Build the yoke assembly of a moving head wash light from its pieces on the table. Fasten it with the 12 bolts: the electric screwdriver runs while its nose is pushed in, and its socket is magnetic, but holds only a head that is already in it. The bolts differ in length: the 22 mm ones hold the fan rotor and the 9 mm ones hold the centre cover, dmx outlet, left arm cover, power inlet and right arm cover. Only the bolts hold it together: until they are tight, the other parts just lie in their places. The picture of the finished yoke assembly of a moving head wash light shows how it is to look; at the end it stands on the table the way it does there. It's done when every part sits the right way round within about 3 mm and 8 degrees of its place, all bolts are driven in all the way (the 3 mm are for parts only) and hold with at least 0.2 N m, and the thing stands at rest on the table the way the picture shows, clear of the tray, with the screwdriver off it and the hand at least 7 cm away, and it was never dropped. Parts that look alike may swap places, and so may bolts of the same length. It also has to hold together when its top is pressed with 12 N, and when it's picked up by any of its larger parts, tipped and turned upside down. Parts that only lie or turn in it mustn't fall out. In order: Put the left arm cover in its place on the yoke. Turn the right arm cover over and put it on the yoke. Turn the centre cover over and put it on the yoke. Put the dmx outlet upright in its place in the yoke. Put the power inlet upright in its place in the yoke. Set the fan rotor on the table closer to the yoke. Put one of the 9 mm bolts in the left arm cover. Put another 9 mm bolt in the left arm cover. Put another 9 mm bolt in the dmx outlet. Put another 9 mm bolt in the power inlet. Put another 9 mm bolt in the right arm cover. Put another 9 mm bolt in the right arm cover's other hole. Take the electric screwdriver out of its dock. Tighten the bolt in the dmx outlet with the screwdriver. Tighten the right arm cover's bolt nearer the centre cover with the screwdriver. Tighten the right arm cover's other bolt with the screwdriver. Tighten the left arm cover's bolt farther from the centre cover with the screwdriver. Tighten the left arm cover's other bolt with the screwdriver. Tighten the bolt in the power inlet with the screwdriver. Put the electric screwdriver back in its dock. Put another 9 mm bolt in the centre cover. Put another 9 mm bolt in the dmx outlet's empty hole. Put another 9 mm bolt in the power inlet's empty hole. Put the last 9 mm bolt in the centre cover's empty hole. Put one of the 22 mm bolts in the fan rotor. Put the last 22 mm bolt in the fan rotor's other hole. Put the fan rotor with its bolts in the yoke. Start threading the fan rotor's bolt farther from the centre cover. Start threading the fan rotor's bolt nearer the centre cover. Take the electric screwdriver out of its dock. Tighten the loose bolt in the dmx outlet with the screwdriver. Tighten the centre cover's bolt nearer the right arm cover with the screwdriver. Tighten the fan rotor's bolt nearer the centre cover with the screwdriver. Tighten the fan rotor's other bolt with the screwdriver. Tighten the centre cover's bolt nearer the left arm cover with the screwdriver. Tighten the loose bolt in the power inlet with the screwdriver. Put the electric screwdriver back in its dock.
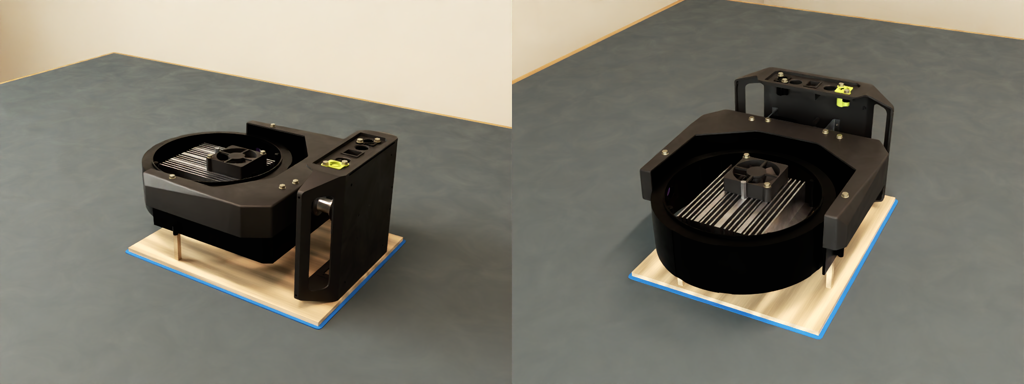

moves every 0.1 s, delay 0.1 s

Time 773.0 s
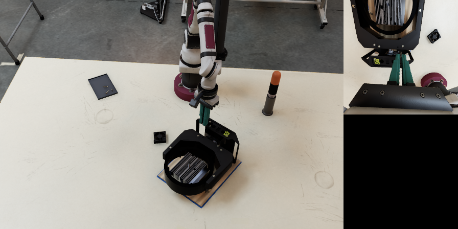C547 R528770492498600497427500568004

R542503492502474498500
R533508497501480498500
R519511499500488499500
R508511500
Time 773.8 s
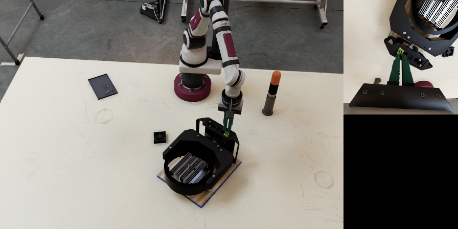C547 R550773487501600501404501527004

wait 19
R500501500
R500503500
R500503500
R500502500
hold
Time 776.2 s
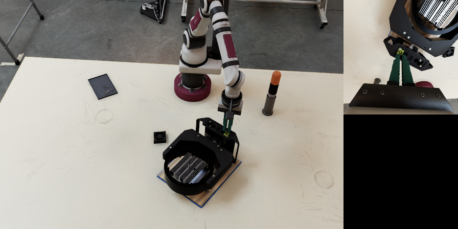C547 R550774487501600501404501527004

R500501500
R500502500
R499502500
hold
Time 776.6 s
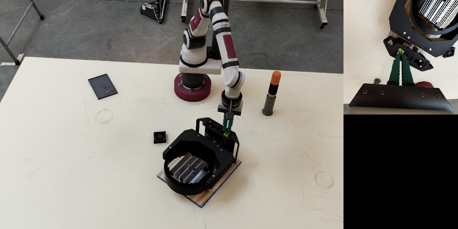C547 R550774487501600501404501527004

R500501500
hold
hold
hold
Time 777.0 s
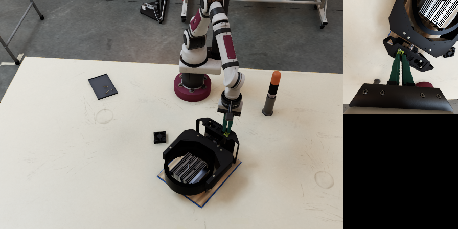C547 R550775487501600501404501527004

hold
hold
R500500500500497500500
R500501500500493500500
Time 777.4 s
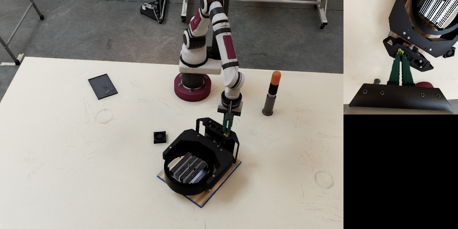C547 R550775487501600501404501527004

R500501500500491500500
hold
R500502500
hold
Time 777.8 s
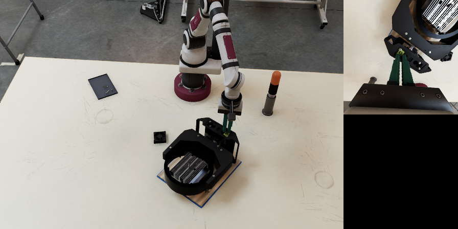C547 R550775487501600501402501518004

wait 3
R500502501
hold
R499502500
hold
R499502499
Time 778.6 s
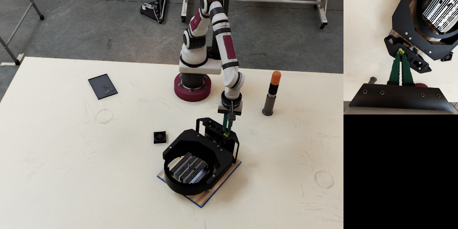C547 R550775487501600501402501518004

R500503499499501501500
R500503499499504501500
R500503499500515500500
R499503499500534500500
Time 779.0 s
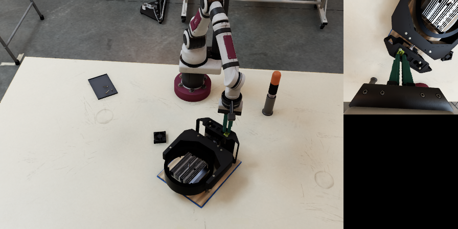C547 R550775487501600500402500520004

R499503499500549500500
R499503499500555500500
R499502499500556501500
R499503500500556501500
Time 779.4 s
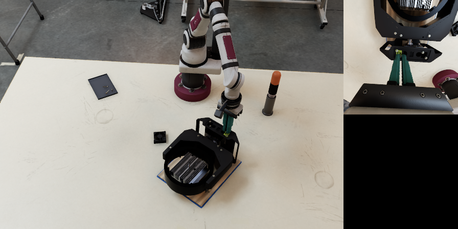C547 R550775488502600501425501567004

R499503500500555501500
R499503500500556500500
R499503500501556500500
R499503500501555500500
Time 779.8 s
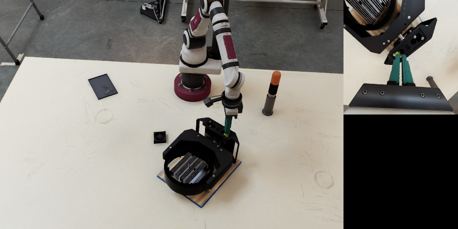C547 R551775488501600499507501600004

R499503500501555501500
R499503501501556501500
R499502501501556500500
R499502501500556500500
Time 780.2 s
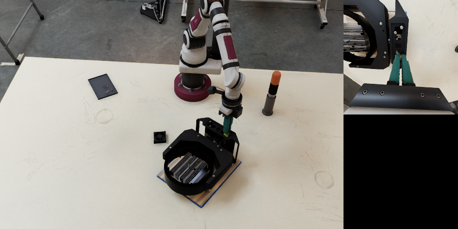C547 R552775487500600499577501564004

R499502501501556500500
R500503501501555500500
R500503501501556500500
R500502501500556499500
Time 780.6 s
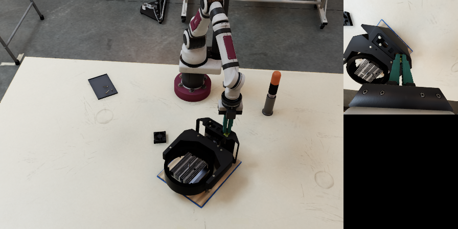C547 R552775487500600499600500498004

R500502501500556499500
R500503501501555499500
R500503501501556499500
R500502501501556500500
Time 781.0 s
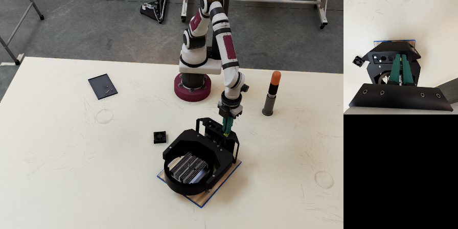C547 R552775486499600499567500426004

R500502501501555500500
R501503500500555500500
R501503500500556500500
R501503500500556499500
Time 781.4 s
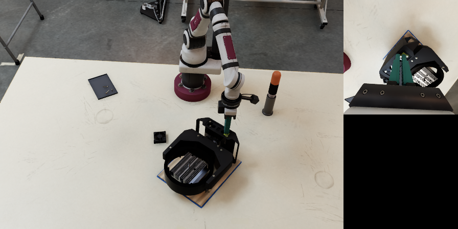C547 R551775485499600501493501400004

R501503500500545499500
R501503500500525500500
hold
hold
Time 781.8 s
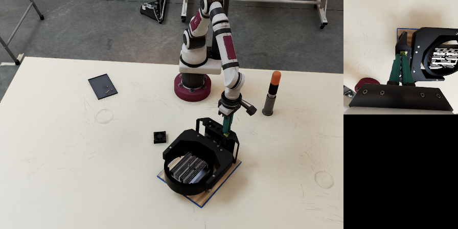C547 R550775486500600501431501428004

hold
R500502500
R500500500
R500499500
R500498500
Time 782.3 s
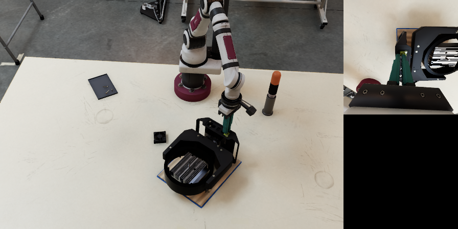C547 R550775486500600501429501430004

R500498500500506500500
R500498500500524500500
R500498500500540500500
R500498500500544500500
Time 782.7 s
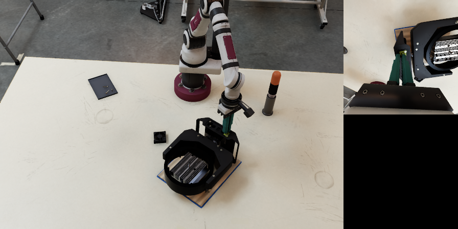C547 R550775486500600501414501448004

R500498500500536500500
R500498500499521500500
hold
hold
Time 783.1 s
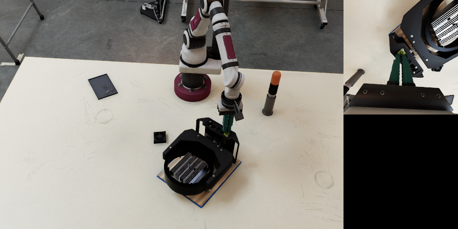C547 R549775487501600500401501489004

hold
hold
hold
hold
hold
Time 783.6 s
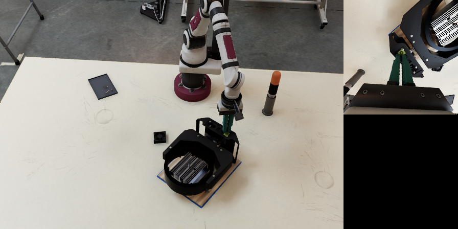C547 R549775487501600500401501488004

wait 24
R499498500500500500514
R499498500500500500505
hold
hold
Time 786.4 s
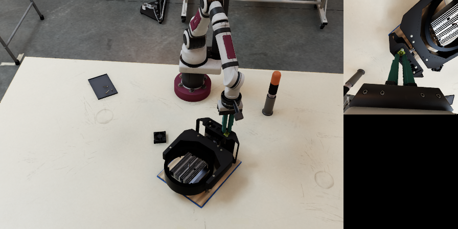C547 R549775487501600500401501488008

R500499500
R501493500
R498488502500498500500
R488486510501491499500
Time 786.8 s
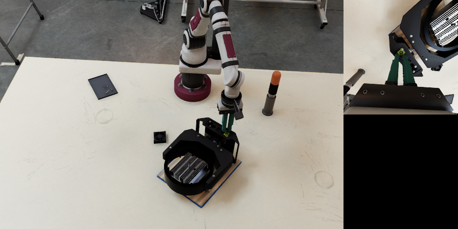C547 R549773487501600500401501488009

R477488518502482499500
R467494525502475498500
R460500528502471498500
R457505529501470498500
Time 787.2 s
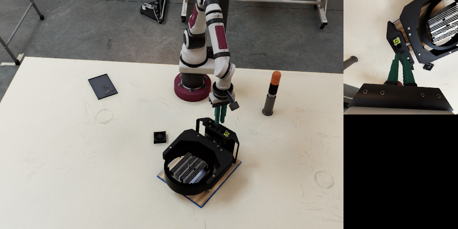C547 R543769491502600501404502471009

R456509528501469499503
R456511528501469499500
R457512528501470499500
R458514529501471499500
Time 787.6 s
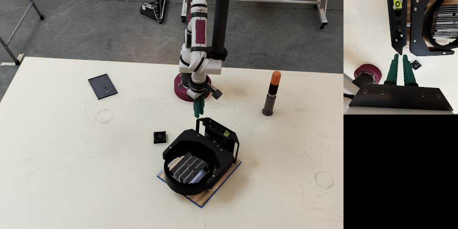C547 R523772504505600504430506429012

R457515529501470499500
R458515529500470499500
R458515530500470499500
R458515531500469499500
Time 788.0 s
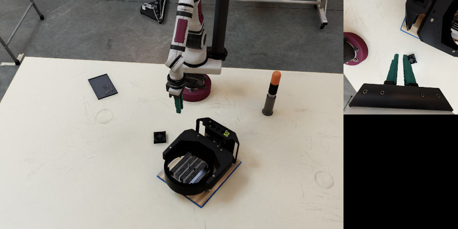C547 R505778515507600506467508406012

R458516531500469499500
R458516530499469499500
R459515530499469499500
R459515531499469499500
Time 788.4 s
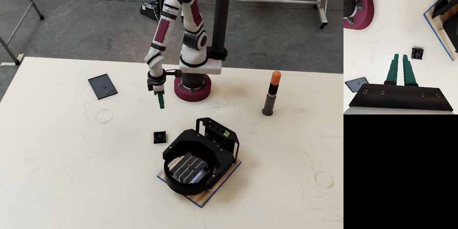C547 R488784528508599507511506401012

R459514532499469499500
R459514532498469499500
R460514532498469499500
R461514532498469499500
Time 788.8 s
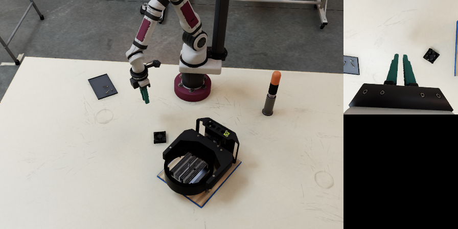C547 R471790541509599506554500416012

R460514532498469500500
R460515533498470501500
R460515535498470501500
R460513535498470501500
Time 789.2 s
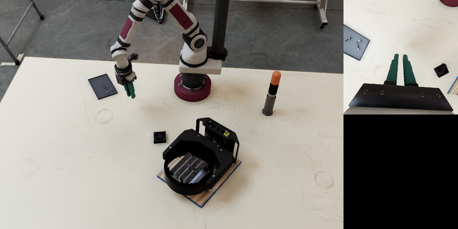C547 R457795553510599505582495442012

R461512535498470501500
R464512532499471502500
R468512528499475502500
R477510519500482502500
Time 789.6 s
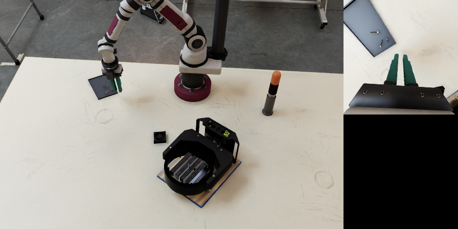C547 R441801568508600504598493482012

R486509511500489502500
R493506505
R497502502501498501500
hold
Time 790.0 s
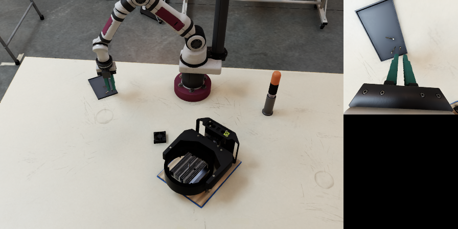C547 R433805575506600504600494505012

hold
hold
hold
hold
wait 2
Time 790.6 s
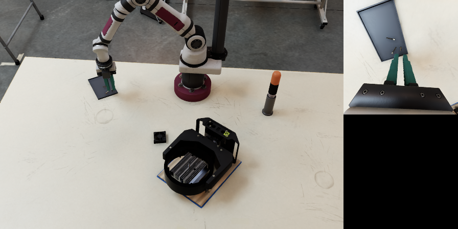C547 R433805575505600505600495506012

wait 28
R500501503499500500500
R500502509498501500500
R500504515497501500500
R500505518496501500500
R500506517496501500500
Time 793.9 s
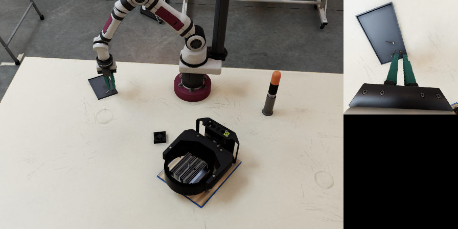C547 R433806579505600502600495506012

R500508511
R499509505499500500500
R499508501
R499505499
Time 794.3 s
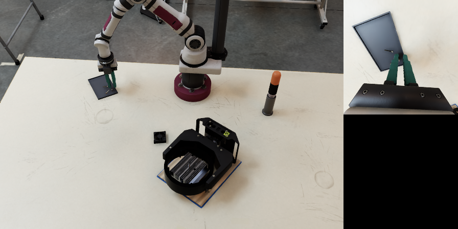C547 R432809584505600498600495505012

R499502497
R499501496
R500501496
R500501497
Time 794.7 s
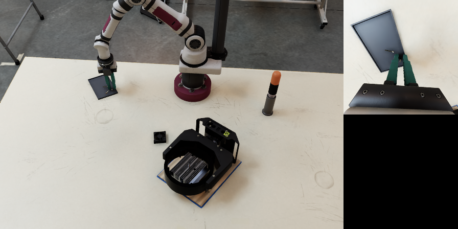C547 R432811583505600498600495505012

hold
R500500499
R500500499500500500488
hold
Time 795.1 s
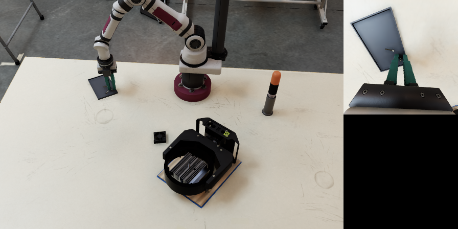C547 R432811582505600498600495505012

hold
hold
hold
hold
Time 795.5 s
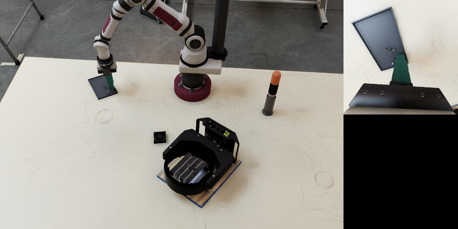C547 R432810582505600498600495505000

hold
R501503500
hold
hold
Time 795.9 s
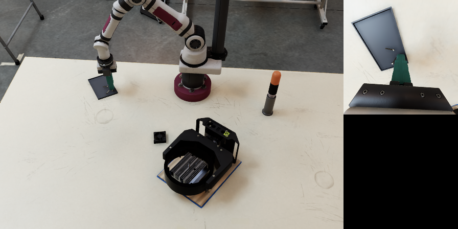C547 R432810582505600498600495505000

hold
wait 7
R501503500500500499514
R501503500500500499512
hold
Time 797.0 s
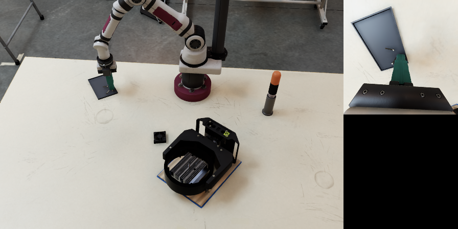C547 R432810582506600498600494505006

hold
R500500500
R500494500
R496488500500506501500
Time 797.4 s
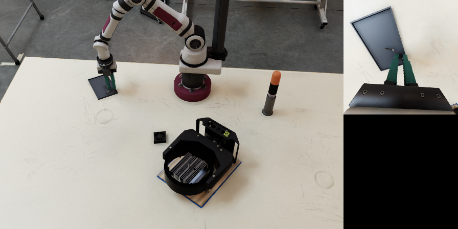C547 R432810582506600498600494505012

R490485500500515501500
R482487499500525501500
R475490498501535502500
R469493497502541502500
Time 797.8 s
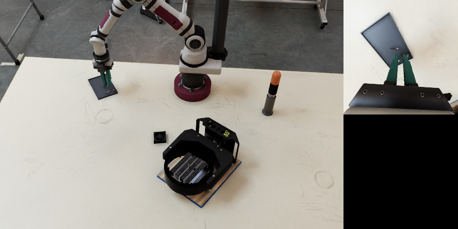C547 R428805581504600497599495485012

R465495496503542502500
R464497496503541502500
R467499498502540502500
R474502499501534502500
